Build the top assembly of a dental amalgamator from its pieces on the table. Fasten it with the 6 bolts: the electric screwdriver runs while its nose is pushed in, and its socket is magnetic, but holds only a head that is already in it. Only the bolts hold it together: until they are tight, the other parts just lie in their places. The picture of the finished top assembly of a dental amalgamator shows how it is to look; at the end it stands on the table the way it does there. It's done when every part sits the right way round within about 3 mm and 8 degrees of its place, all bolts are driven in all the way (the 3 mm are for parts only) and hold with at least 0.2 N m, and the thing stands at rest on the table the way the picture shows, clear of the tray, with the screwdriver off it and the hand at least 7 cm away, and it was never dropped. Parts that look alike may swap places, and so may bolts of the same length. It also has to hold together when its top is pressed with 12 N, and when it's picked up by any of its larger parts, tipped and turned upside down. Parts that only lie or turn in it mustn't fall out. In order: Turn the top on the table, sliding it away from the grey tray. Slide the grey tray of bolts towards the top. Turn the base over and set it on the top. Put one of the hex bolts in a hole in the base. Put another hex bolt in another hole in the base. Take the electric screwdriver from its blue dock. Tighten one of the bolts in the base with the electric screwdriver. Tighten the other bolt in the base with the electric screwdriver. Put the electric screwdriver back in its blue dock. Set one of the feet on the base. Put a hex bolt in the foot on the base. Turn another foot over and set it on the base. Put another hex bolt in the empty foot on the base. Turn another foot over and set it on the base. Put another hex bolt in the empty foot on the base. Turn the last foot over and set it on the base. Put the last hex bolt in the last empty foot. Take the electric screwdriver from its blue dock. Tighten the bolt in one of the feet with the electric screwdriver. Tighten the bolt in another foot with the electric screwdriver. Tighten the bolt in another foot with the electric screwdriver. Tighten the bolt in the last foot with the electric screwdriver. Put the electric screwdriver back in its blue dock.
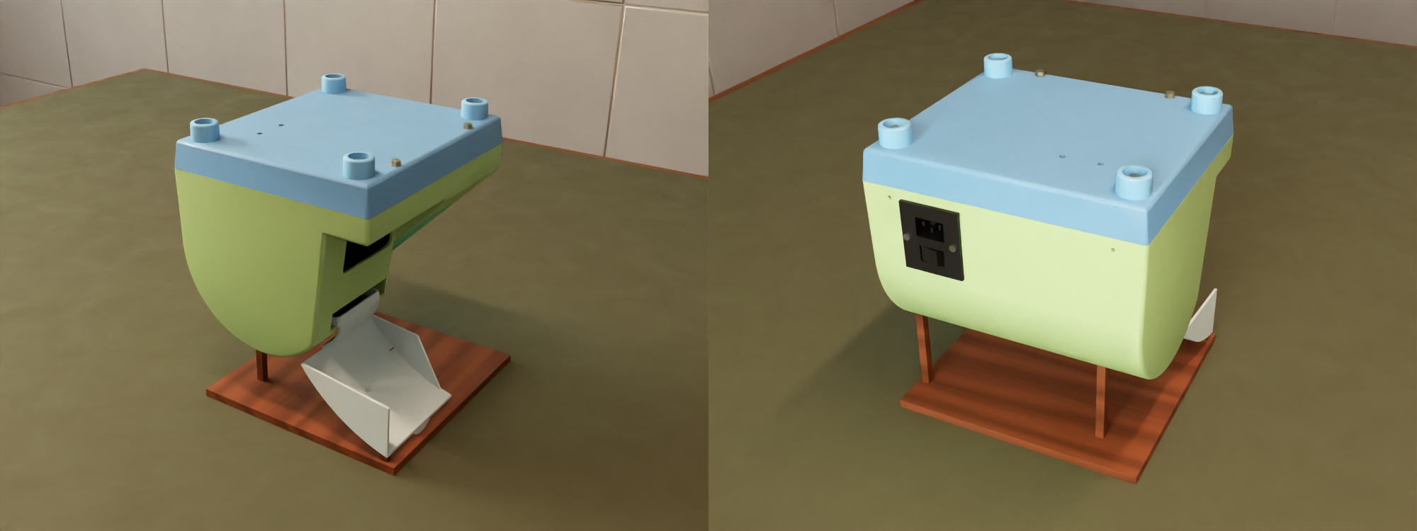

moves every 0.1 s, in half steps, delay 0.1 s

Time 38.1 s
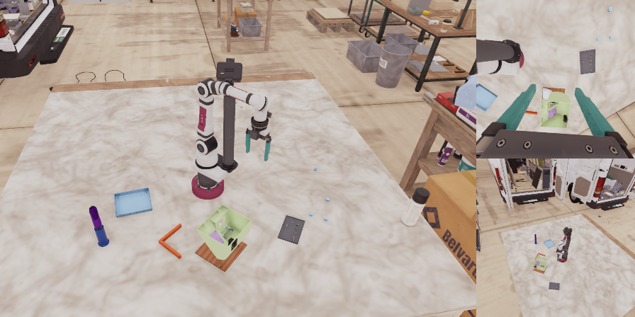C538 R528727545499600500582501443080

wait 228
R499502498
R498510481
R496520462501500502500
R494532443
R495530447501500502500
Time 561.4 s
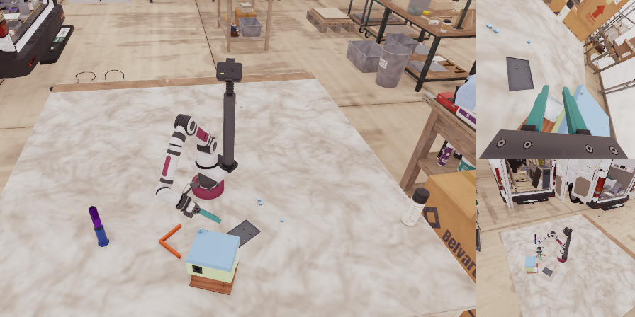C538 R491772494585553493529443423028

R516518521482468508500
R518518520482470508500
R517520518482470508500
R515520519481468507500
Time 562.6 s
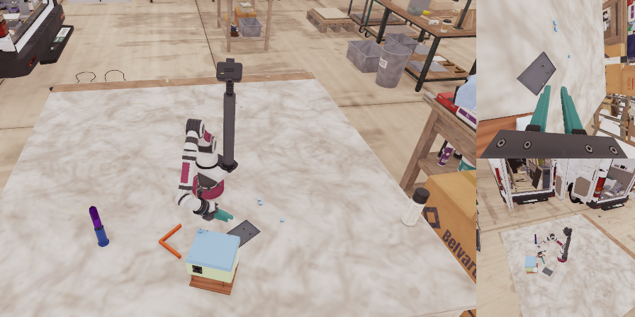C538 R501784507568569524573432491020

R511516515482468504500
R511516515484468503500
R511518515485466505503
R508518514485466505500
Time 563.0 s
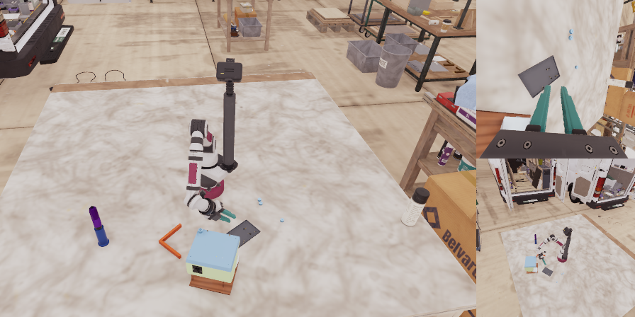C538 R504788510559575530573434517020

R508516512484468503497
R509516511484468503500
R512516512484466503500
R511516510484466503500
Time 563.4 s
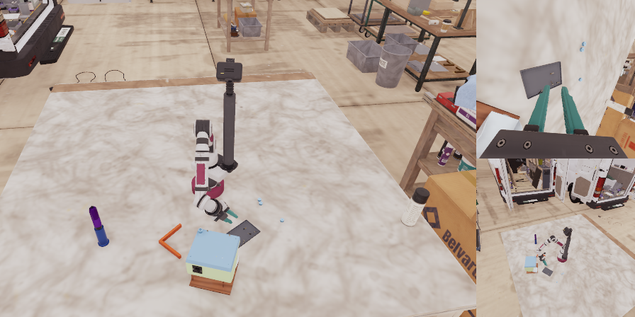C538 R506792513549580535568440543023

R511516510482468504500
R509516511482468504500
R509516509484466503500
R509516509484466503500
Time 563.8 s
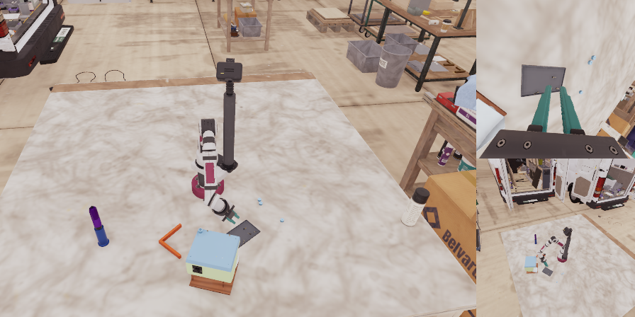C538 R508796515538586535555449566017

R509516509484468503497
R508516507484468503500
R508516507485468505500
R506516508485466505500
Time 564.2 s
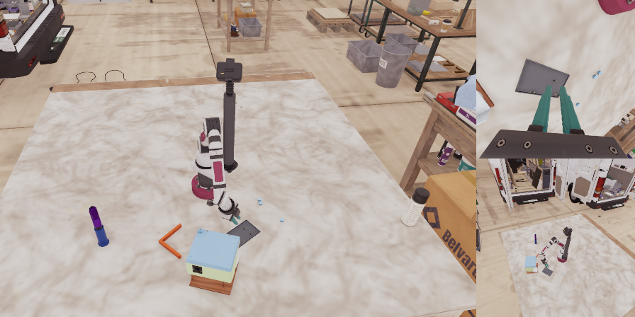C538 R510799517528590532537459583014

R505514506484466503500
R505512506484466503500
R505512506486466504500
R506512504486466504500
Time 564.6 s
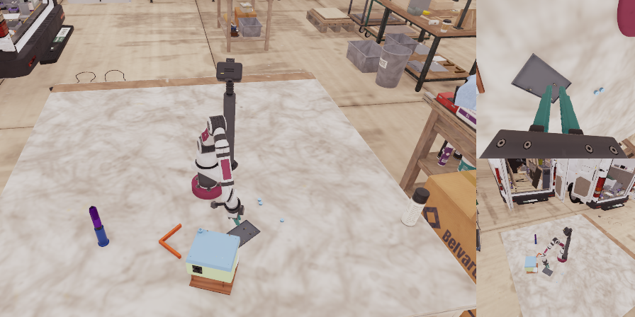C538 R511802518517595527515470594014

R504514505486466502500
R504512505486468502500
R505512502486466502500
R507512501486466502500
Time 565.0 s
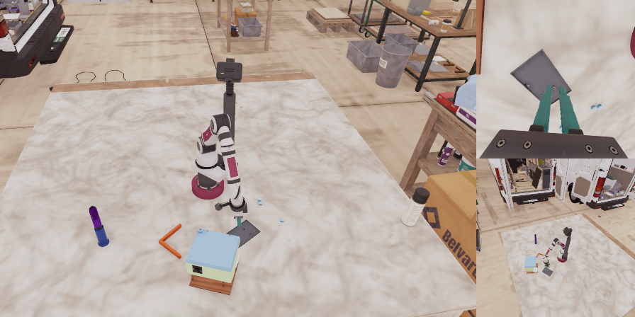C538 R512805519509598520491480598014

R508512503486466502500
R508512503486466502500
R510512502487466501500
R510514502489468501500
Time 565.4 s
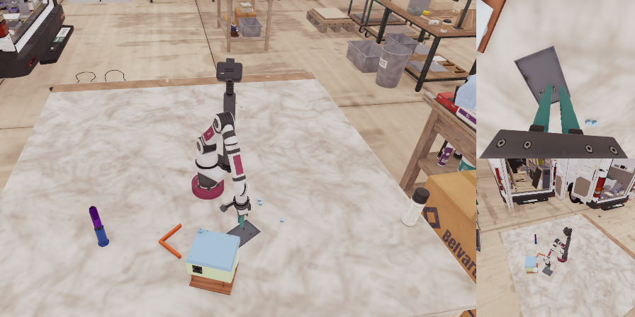C538 R514808520503599511466490594014

R510514502489470501500
R508514503491476500500
R507516501494480501500
R505516502496486500500
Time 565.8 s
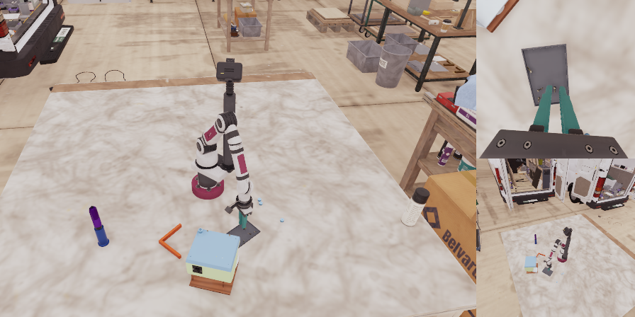C538 R516811520501600504446497584014

R503514501496492500500
R500510500
R500504500500498500500
hold
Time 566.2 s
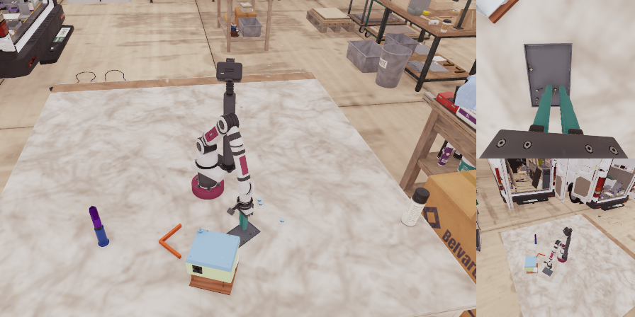C538 R517814520500600501440499580014

hold
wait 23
R500502500500500500503
R500512500500496500500
R502520499500494500496
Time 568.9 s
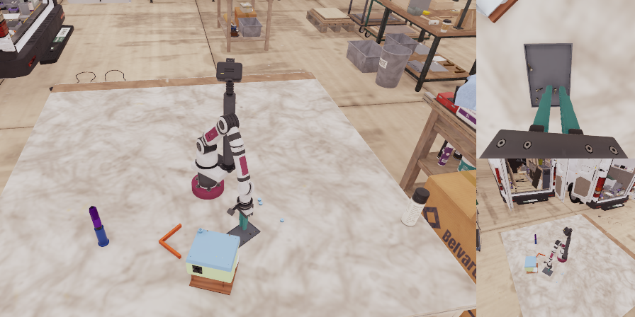C538 R517814520500600501440499580014

R502520499500494500500
R500516500
R500510500
R500506500
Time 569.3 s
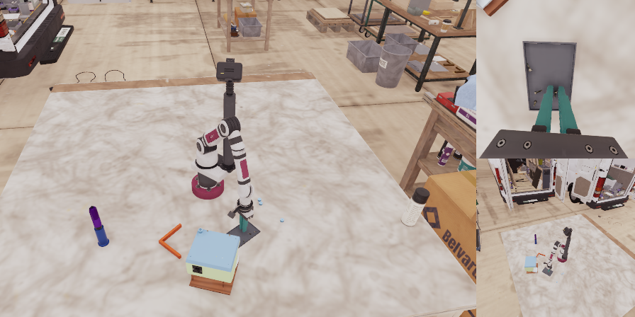C538 R517818520500600502437499578010

hold
hold
hold
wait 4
R500502500500500500490
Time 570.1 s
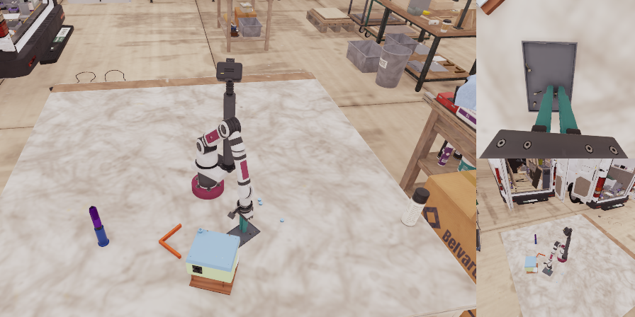C538 R517819520500600502437499578010

hold
R499500503
hold
hold
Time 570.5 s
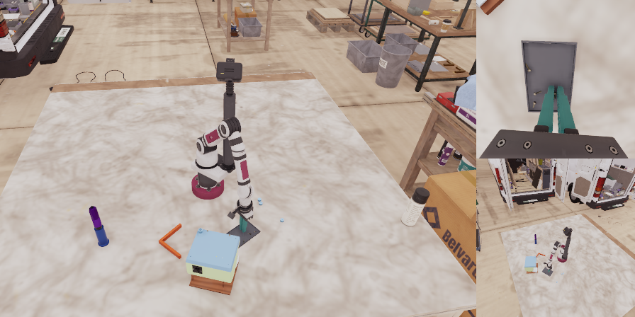C538 R517819521500600502437499578006

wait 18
R500498500
R499484498500502500500
R499470498502508499500
R495466498508516498500
R490472498513526499500
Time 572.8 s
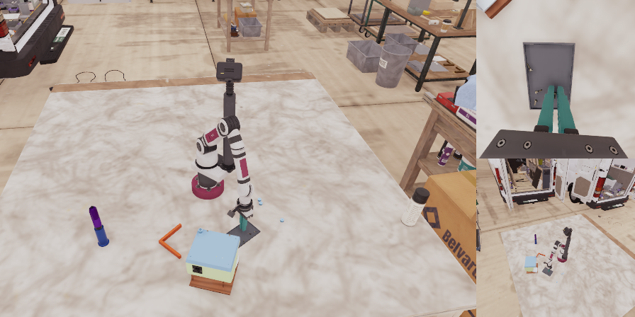C538 R517816520500600502439499579006

R488478499515532500500
R489482501515532500500
R492486502517532499500
R496486500516532497500
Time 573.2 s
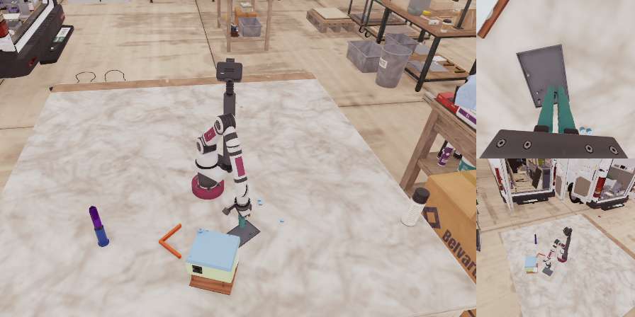C538 R514811520503599512457491590006

R497486499516532497500
R497486499518532496500
R499486498517532494500
R501486497517532494500
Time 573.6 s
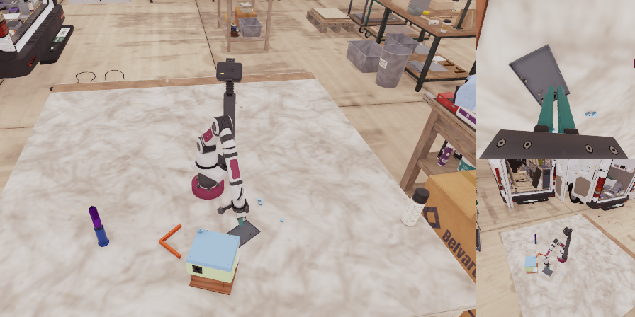C538 R514807520509597523480479596006

R501484497517532494500
R499484498519532493500
R498482496519530493500
R499482498519530493500
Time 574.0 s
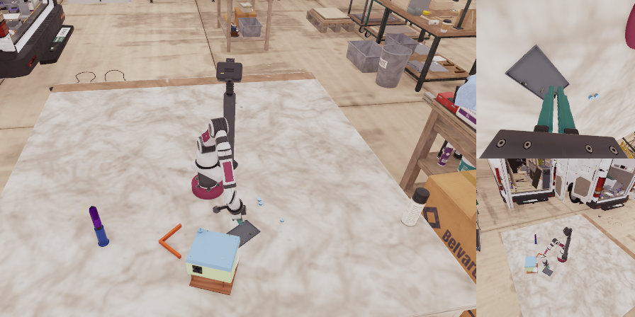C538 R514804520521593532502467594006

R498482496518530492500
R498482496518530492500
R496480495521530493500
R496480495521530493500
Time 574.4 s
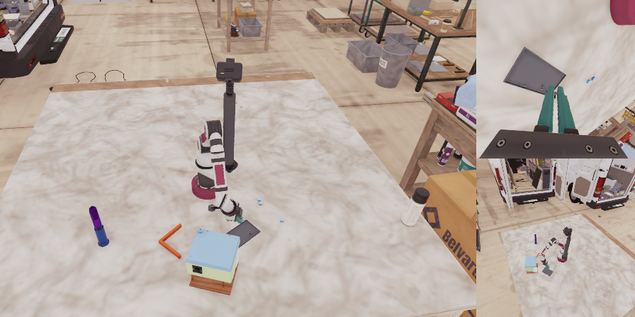C538 R514800519534586538520454586006

R496480495521530493500
R495480494521530493500
R491480491521530493500
R491480491521530493500
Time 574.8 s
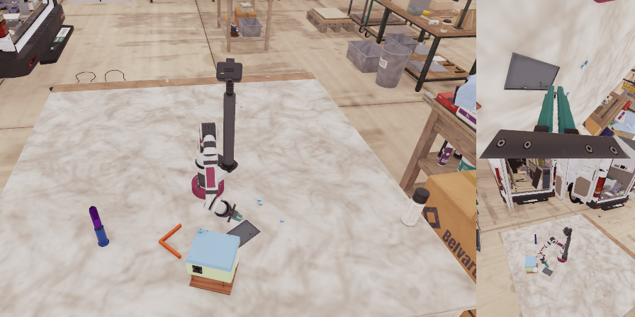C538 R512795518547578542536440572006

R492482493521530493500
R491482491521528493500
R491480491521528493500
R494480492521530493500
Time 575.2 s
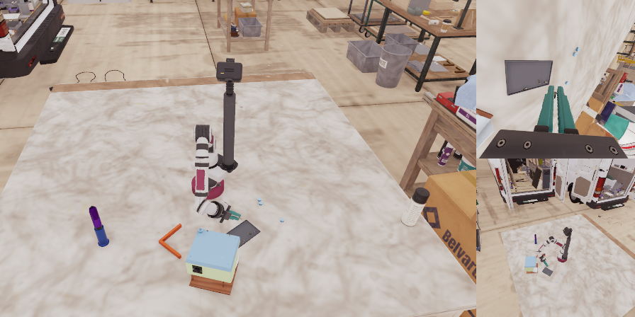C538 R511791516560568541546428552006

R493480490521530493500
R492480486521528493500
R493478485521528493500
R493478485521530493500
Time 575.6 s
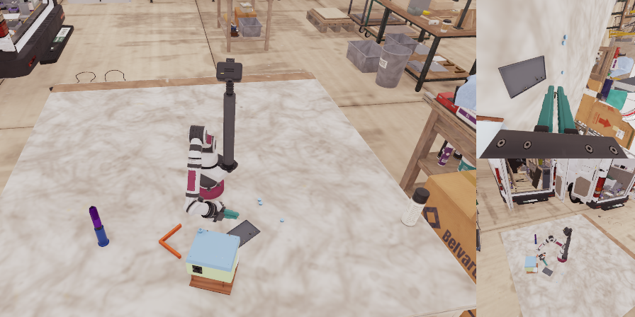C538 R509787513572559536551419529006

R493478485521530493500
R492480484521528493500
R492480482522528490500
R490480483522528490500
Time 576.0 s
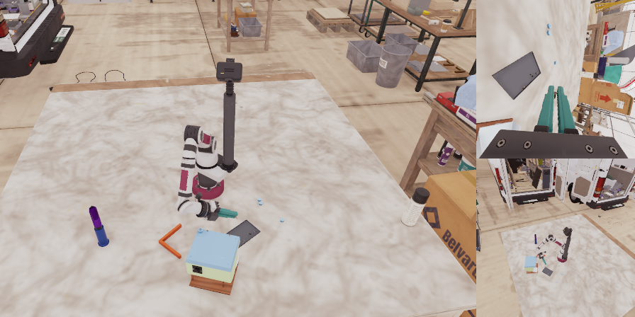C538 R508782510582550527551414504006

R489478481522528490500
R487480482522528490500
R487480482522528490500
R487480482522528490500
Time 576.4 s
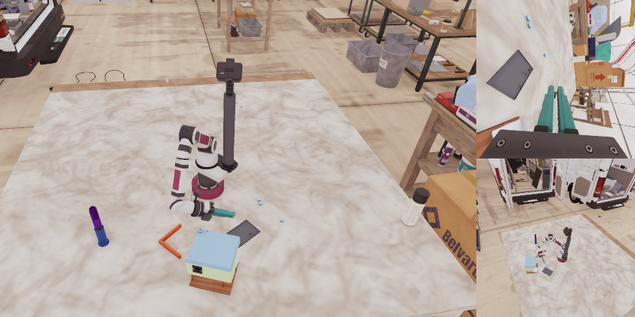C538 R505777506590540516543412480006

R485480481522528490500
R485480481521526488500
R485478481520526486500
R484478479522526486500
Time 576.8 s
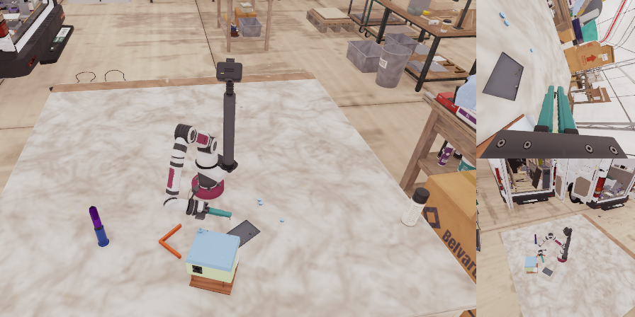C538 R502773502595531503529414458006

R481478478523526487500
R479480479523528487500
R479480479522528486500
R482482480522526486500
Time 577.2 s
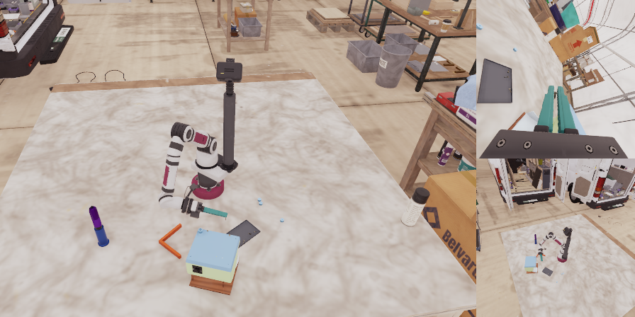C538 R498768497597522488511421440006

R479482479520526486500
R478480477520526486500
R478480477523526487500
R477482478523526487500
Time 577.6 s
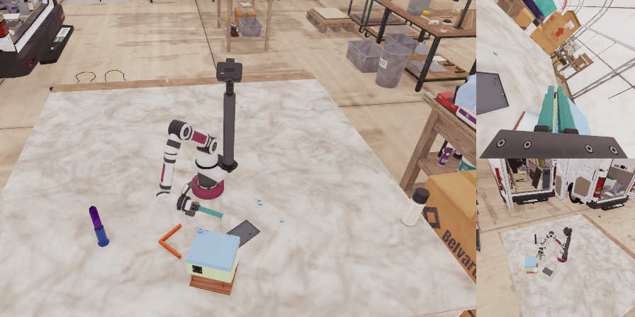C538 R493764492595516472490432428006

R477484478522526486500
R478484477522526486500
R479486479523526487500
R477486480523526487500
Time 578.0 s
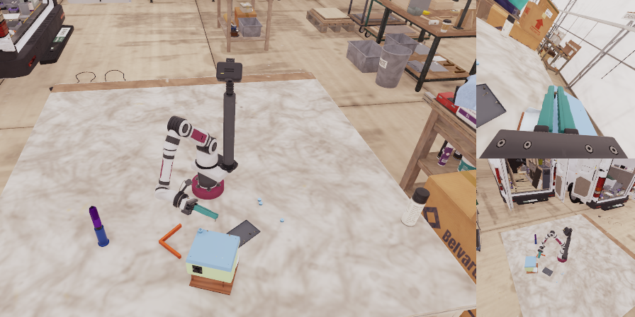C538 R488760487589512456469447421006

R477488480523526487500
R477488480522526486500
R476488482522526486500
R477490484522526486500
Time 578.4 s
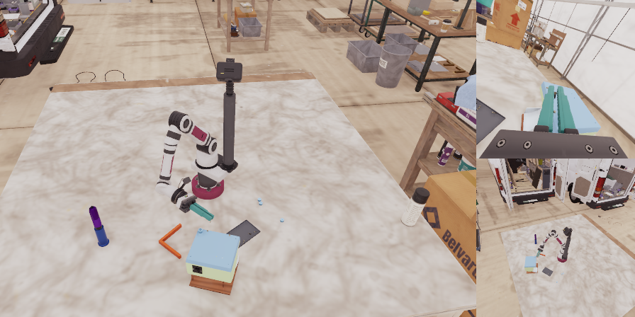C538 R484757483581513442449465421006

R477492484522526486500
R477496484519526485500
R478500486517524485500
R480502489517520485500
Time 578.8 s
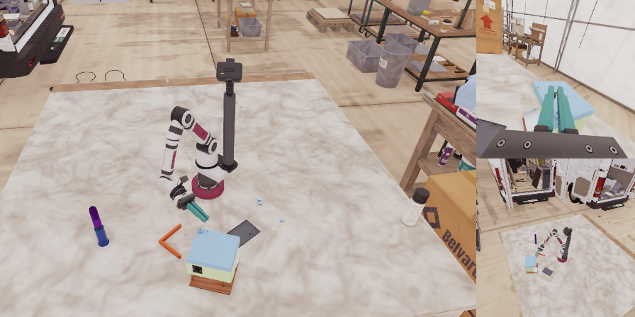C538 R478756479570515430432484429006

R483506492515518489500
R487510495511514491500
R490514498508510494500
R496516500505506496500
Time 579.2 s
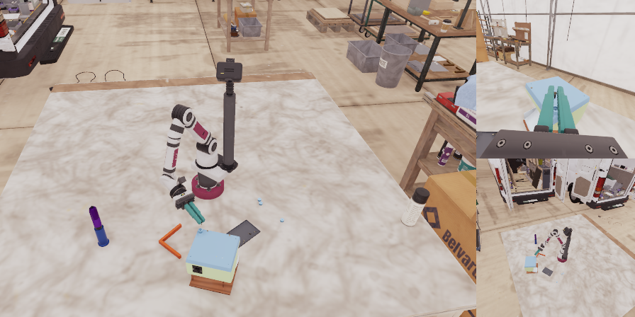C538 R475757478562516423422498437006

R498510501
hold
R500500500
hold
hold
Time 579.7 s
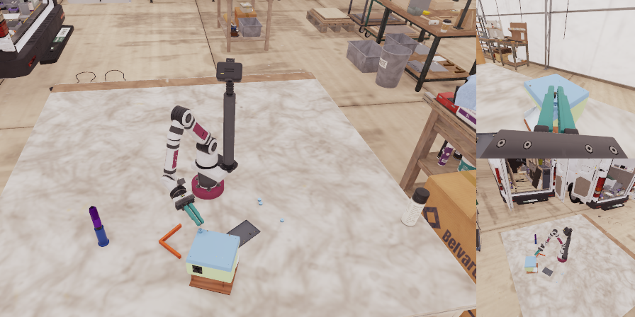C538 R474759478560517422420501439006

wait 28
R500502500
R499512498
R497522497
R497524499
R498520501
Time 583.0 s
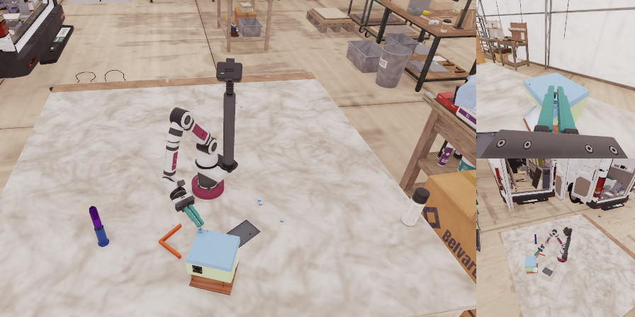C538 R474762477560517422421501439006

R500514500
R500508500
R500504500
R500502500
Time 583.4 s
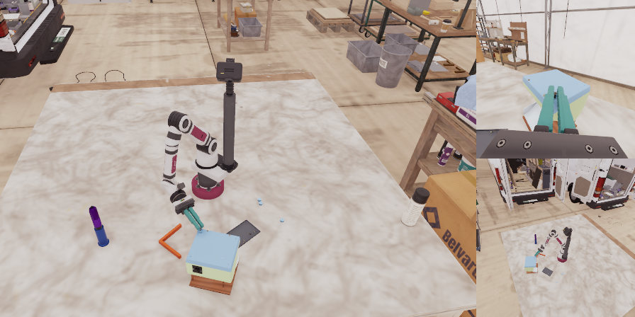C538 R474765477560517422420501439006

R500502500
R500504500
hold
hold
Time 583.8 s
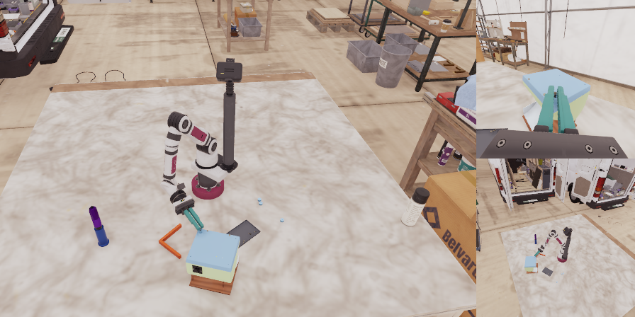C538 R473765477560517422420501439006

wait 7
R500502500
R500504500
R500504500
R500504500
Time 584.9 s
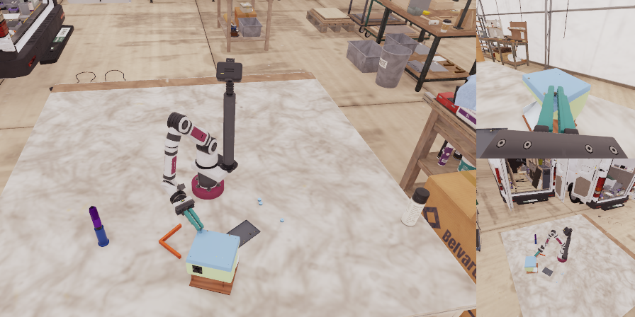C538 R473766477560517422420501439006

hold
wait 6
R500500500500500500515
R500500500500500500507
hold
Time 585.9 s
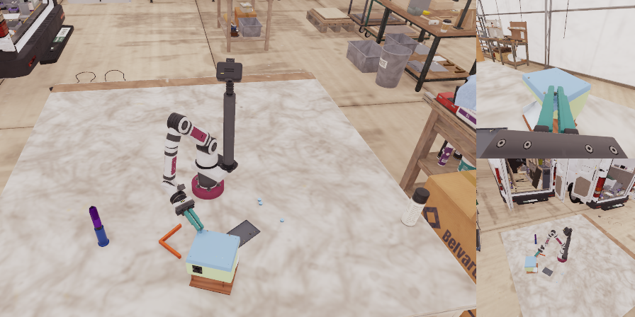C538 R473766477560517422420501439006

hold
hold
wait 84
R502488499501498502500
R504472500500496504500
